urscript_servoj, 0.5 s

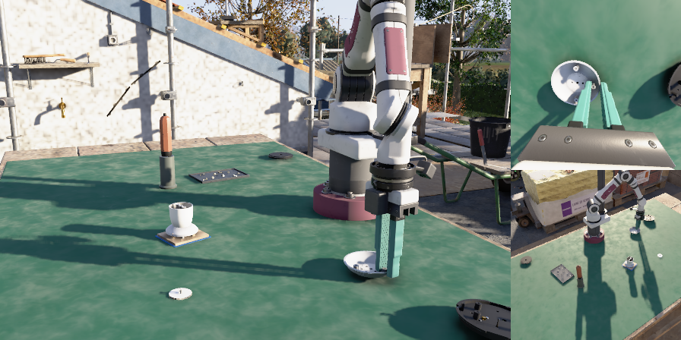R joints -69 40 111 -8 33 52, 134 354 25, 0 0 -100, -15 99 0, 16. Camera 615 1044 391, -33 -91 -24, -94 34 -1
servoj([-1.2095, 0.7045, 1.9340, -0.1483, 0.5763, 0.9043])
rq_move(203)

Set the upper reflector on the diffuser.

servoj([-1.0862, 0.5118, 2.0184, -0.1851, 0.7028, 0.7217])
rq_move(255)
